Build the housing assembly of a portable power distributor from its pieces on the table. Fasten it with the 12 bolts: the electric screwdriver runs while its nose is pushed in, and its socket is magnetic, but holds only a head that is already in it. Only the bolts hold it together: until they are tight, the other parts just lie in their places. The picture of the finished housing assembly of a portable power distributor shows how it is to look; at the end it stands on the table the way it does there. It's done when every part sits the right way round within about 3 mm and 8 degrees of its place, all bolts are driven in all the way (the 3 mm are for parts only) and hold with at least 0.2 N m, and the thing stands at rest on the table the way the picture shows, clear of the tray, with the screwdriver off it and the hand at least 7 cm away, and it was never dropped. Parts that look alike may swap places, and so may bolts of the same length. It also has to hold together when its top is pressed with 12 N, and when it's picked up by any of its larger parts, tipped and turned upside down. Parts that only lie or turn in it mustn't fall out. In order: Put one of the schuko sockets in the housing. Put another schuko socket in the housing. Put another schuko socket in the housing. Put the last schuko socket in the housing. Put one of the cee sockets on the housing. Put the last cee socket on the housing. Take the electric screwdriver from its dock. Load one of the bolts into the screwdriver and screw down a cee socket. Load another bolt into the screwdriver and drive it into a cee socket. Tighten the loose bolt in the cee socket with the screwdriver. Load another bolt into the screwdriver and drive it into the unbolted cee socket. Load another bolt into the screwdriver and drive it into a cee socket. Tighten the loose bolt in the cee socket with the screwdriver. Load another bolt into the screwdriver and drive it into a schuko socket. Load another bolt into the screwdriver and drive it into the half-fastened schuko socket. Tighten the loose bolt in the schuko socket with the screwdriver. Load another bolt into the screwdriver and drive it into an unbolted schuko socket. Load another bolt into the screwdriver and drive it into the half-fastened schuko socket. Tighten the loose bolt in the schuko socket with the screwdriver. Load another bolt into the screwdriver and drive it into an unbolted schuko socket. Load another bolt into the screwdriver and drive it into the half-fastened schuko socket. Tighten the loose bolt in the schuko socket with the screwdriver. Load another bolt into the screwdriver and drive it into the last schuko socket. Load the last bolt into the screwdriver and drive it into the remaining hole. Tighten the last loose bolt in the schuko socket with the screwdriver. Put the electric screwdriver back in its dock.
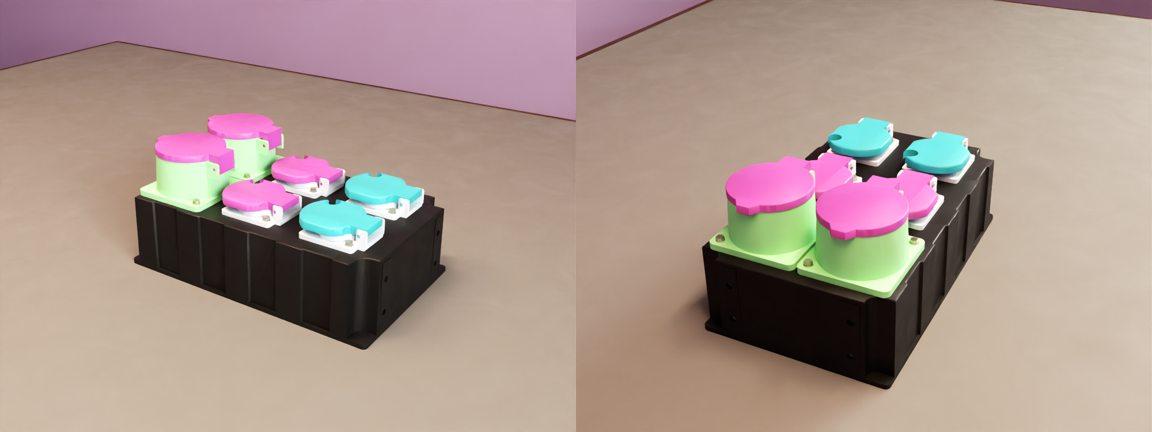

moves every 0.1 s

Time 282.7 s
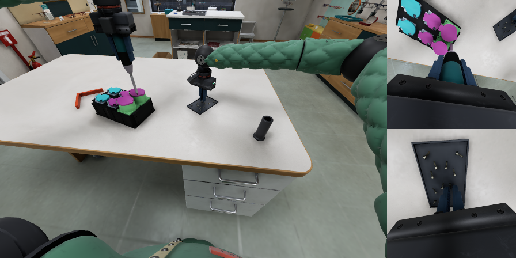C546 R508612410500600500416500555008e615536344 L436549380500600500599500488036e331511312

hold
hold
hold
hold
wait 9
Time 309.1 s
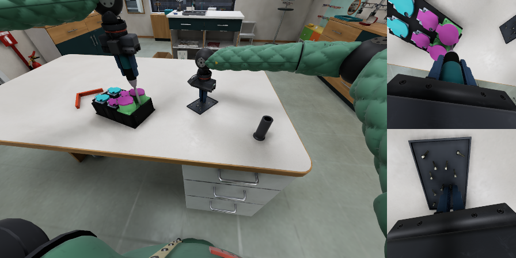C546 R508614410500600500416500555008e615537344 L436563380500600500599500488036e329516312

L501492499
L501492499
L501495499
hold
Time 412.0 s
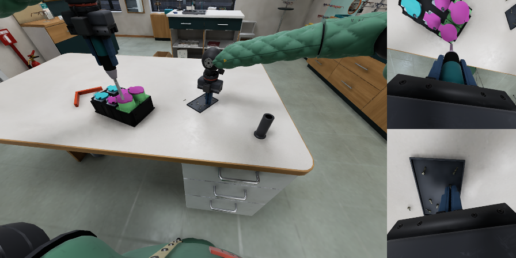C545 R515612402500600500588500453002e619519339 L428547364501600500599500490036e322529307

hold
R501498499 L502497500
R500490500501497503504 L510494507e509494512
R499480500503493506500e507499496 L520491515
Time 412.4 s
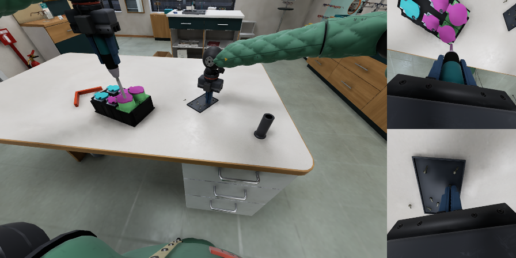C545 R515609402497600501590503456002e620519338 L431546366501600500599499490036e324528308

R498473501505487510500 L530488522
R495471500506482513500 L534487526
R493472501508479515500 L536486530
R491472501511477517500 L537485532e536486536
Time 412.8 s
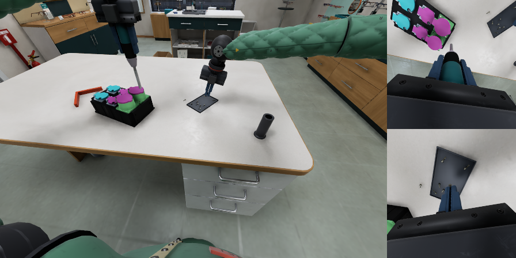C545 R513599403481598507595520478002e628520333 L443542377500600500599500490036e335522322

R491472501513476518500 L537484532
R492472500514477517500 L537484531
R492471501516478516500 L537484531
R492473501517479516500e519526491 L536485530e540488530
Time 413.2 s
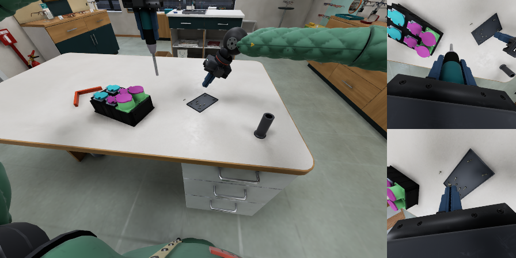C546 R508586404451586515587545522002e640529327 L460535392500600500599500490036e350515335

R492472502519480516500 L536485531
R491472501521481515500 L536485531
R488478502522482514500 L534486529
R484482503523483515500 L530487527e539492522
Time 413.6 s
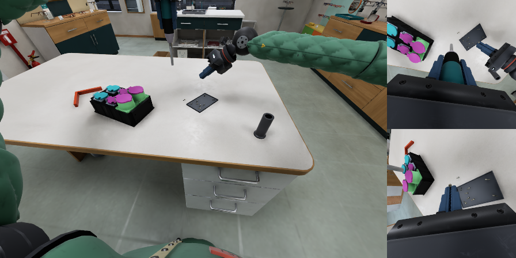C546 R504577405432570522568549555002e646540323 L473530404500600500599500490036e366510346

R480487504524484514500 L522492520
R476490504525486514500 L515497512
R473492505526487513500 L508500505
R473491505527489513500 L503501502
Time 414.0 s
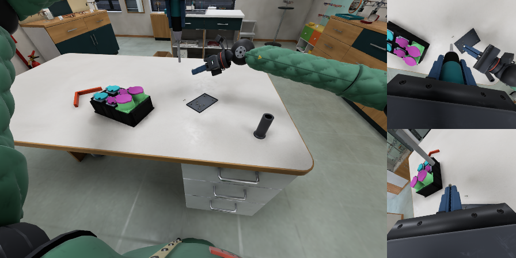C546 R494573407415547526544535583002e646557324 L480530411500600500599500490036e374509350

R474490505527491513500
R475490505527493513500
R477493505523495511500
R480496505517497508500
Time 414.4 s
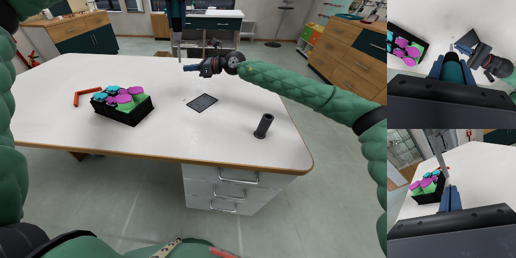C546 R484569410406519529530505595002e641577326 L480531411500600500599500490036e374509350

R485498503510498505500
R489499501505499502500
hold
hold
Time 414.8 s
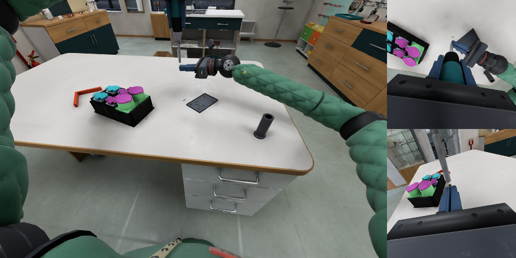C546 R480569411405514529529499596002e636584328 L480531411500600500599500490036e375509350

hold
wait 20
L501499499
L501501499
L501502499
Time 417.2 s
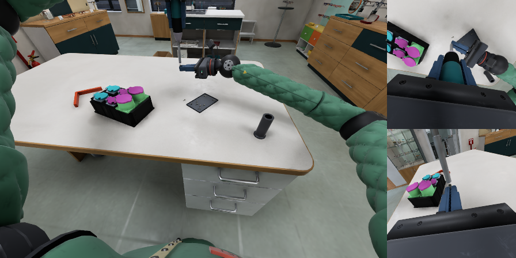C546 R480569411405514528529499596002e636584328 L480531411500600500599500490036e375509350

L500501499
L500500499
L500500499
L501501499
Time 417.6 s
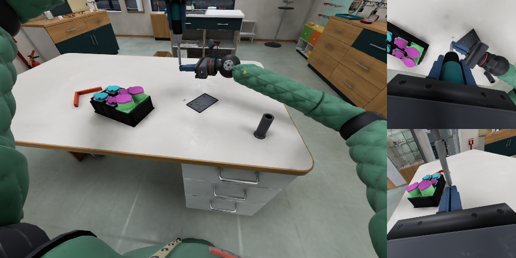C546 R480569411405514528529499596002e636584328 L480533411500600500599500490036e374510350

L501502499
L501503499
L500504498
hold
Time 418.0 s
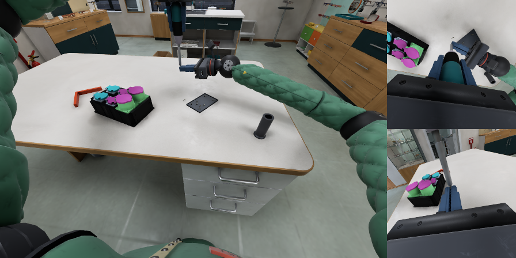C546 R480570411405515528529499596002e636584328 L480534411500600500599500490036e374511350

hold
L501501499
L501501499
L501500499
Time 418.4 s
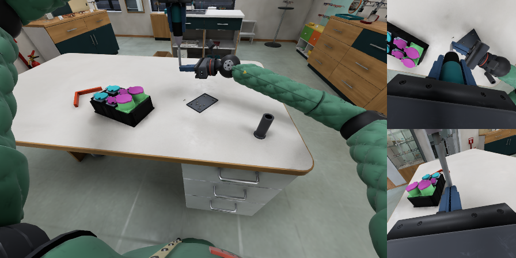C546 R480570411405515529529499596002e636583328 L480534411500600500599500490036e374511350

L500498499
hold
hold
hold
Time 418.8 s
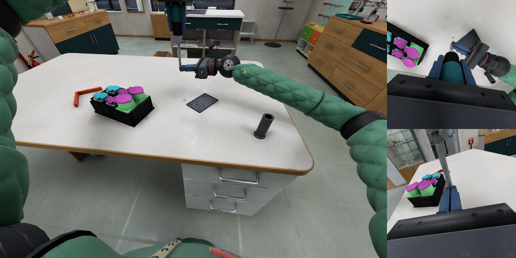C546 R480569411405515529529499596001e636583328 L480534411500600500599500490036e374511350

hold
hold
hold
hold
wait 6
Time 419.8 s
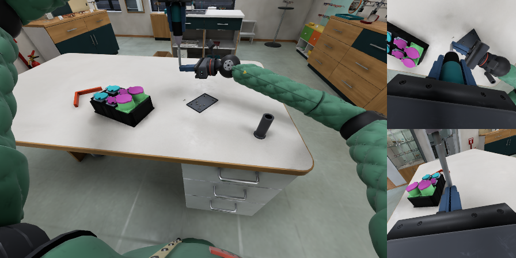C546 R480569411405515529529499596002e636583328 L480534411500600500599500490036e374511350

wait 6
R500497499500500501509
hold
hold
hold
R500496498501500501509
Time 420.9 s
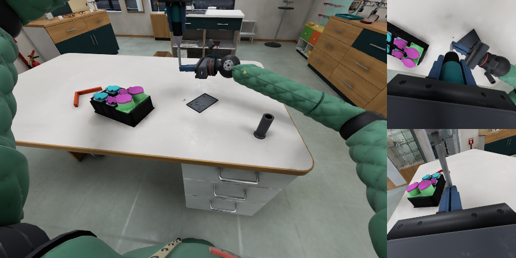C546 R480569411405515528529500596002e636584328 L480534411500600500599500490036e374511350

hold
hold
R500497499500500500500
hold
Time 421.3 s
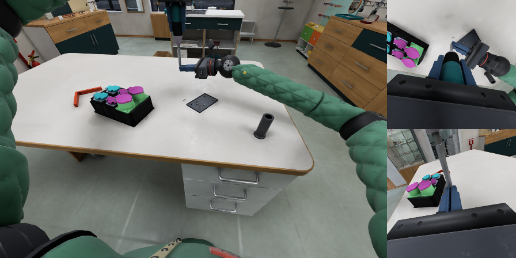C546 R480569411405515528529499596002e636584328 L480534411500600500599500490036e374511350

hold
L501499498
R500497498
hold
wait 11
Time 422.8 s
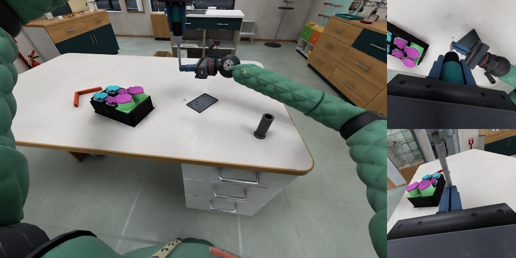C546 R480569411405515528529499596002e636584328 L480534411500600500599500490036e374511350

R500497499500500501504
hold
hold
L501496499
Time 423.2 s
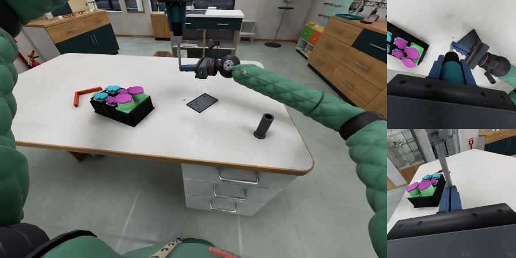C546 R480569411405515528529500596002e636584328 L480534411500600500599500490036e374511350

L501493499
L501491498
L501491498
Le505499502
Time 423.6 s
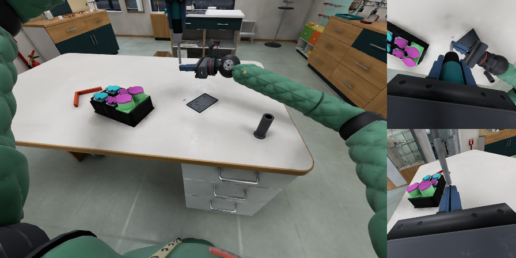C546 R480569411405514528529500596002e636584328 L480532411501600500599500490036e375510350

hold
hold
hold
hold
